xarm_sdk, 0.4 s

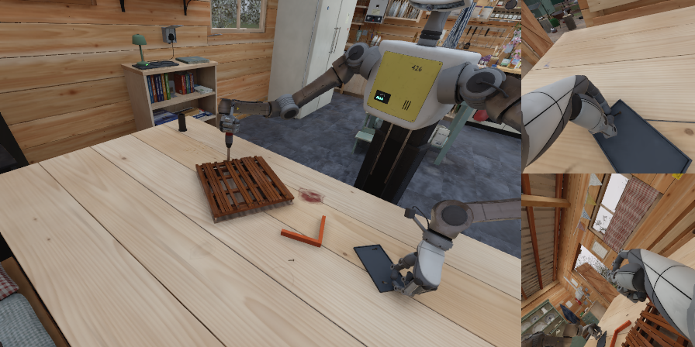R 657 -249 233, -34 93 15, 91 28 30, 0, tips 25 84 119, 25 83 98, 6 40 69, -12 34 65. L 547 406 19, 13 -32 -94, -69 -71 15, 0, tips 18 -41 122, 19 -61 124, 7 -47 80, -11 -43 71. Base. Camera 1104 475 605, -50 -65 -57, -83 55 9
right.set_servo_cartesian([656.7, -249.4, 233.1, 63.6, -70.2, -134.8])
right.set_gripper_position(0)
right.move_thumb(25.3, 83.5, 119.4)
right.move_index(25.5, 82.7, 97.5)
right.move_middle(6.0, 39.8, 68.9)
right.move_ring(-11.6, 34.4, 64.9)
left.set_servo_cartesian([547.2, 405.8, 18.8, 170.8, -18.2, -41.3])
left.set_gripper_position(0)
left.move_thumb(18.0, -40.6, 122.2)
left.move_index(19.2, -61.1, 124.0)
left.move_middle(6.9, -47.1, 80.2)
left.move_ring(-10.9, -43.1, 71.0)
base.move(0.0, 0.0, 0.0)

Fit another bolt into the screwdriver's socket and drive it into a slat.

right.set_servo_cartesian([656.9, -250.0, 228.0, 59.1, -69.9, -130.6])
right.set_gripper_position(4)
right.move_thumb(28.2, 96.1, 108.9)
right.move_index(25.2, 76.9, 95.7)
right.move_middle(5.8, 41.1, 65.8)
right.move_ring(-12.3, 36.7, 61.0)
left.set_servo_cartesian([557.0, 396.2, 11.4, 174.8, -18.0, -39.9])
left.move_thumb(18.5, -40.4, 122.2)
left.move_index(19.2, -60.8, 123.9)
left.move_middle(6.8, -47.3, 79.9)
left.move_ring(-10.9, -43.1, 71.1)
